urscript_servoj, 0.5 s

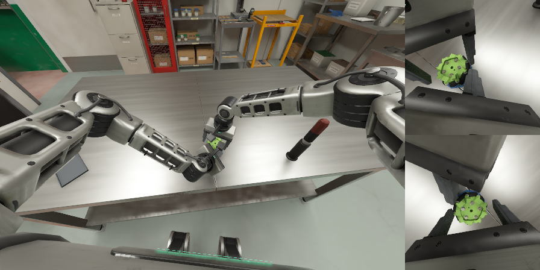R joints 87 11 -119 75 97 -51 -103, 483 -16 38, 4 16 -99, 25 95 16, 89. L joints 74 13 -128 101 -4 -56 -99, 440 -40 21, 68 -41 -60, -71 -58 -40, 0. Torso joints 418. Base. Head 5 50. Camera 116 7 527, 64 6 -77, 9 -100 0
servoj([1.5157, 0.1984, -2.0841, 1.3158, 1.6949, -0.8878, -1.7949]) # right
rq_move(49) # right
servoj([1.2945, 0.2294, -2.2311, 1.7604, -0.0651, -0.9761, -1.7248]) # left
rq_move(255) # left
set_torso([0.418])
set_base([0.000, 0.000, 0.0000])
set_head([0.0880, 0.8738])

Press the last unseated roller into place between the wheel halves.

servoj([1.5211, 0.1893, -2.0850, 1.3275, 1.6823, -0.8764, -1.7014]) # right
rq_move(51) # right
servoj([1.2934, 0.2292, -2.2310, 1.7560, -0.0663, -0.9681, -1.7235]) # left
set_base([0.000, 0.000, 0.0002])
